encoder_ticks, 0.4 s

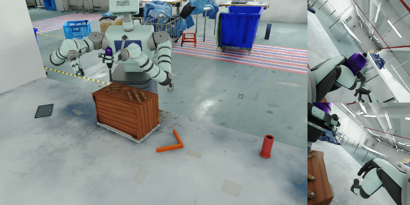R joints 72 55 -32 103 76 -75 73, 633 -127 291, 25 41 -88, 94 13 32, 5, tips 15 27 90, 15 52 91, 6 36 62. L joints 62 17 -16 107 41 -62 136, 612 -30 394, 27 -95 14, -95 -25 18, 0, tips 11 -38 97, 17 -26 97, 5 -37 69. Torso joints 180. Base. Camera 1683 390 750, -86 -13 -49, -13 99 -4
2864,2675,1685,3219,2917,1198,2876,5,15,27,90,15,52,91,6,36,62,2756,2246,1866,3264,2512,1345,3591,0,11,-38,97,17,-26,97,5,-37,69,180,0,0,2048

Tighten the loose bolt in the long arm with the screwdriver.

2868,2678,1685,3220,2922,1193,2876,5,15,27,90,15,52,91,6,36,62,2775,2192,1821,3182,2421,1403,3651,0,25,-53,90,21,-9,83,5,-36,62,179,0,0,2048
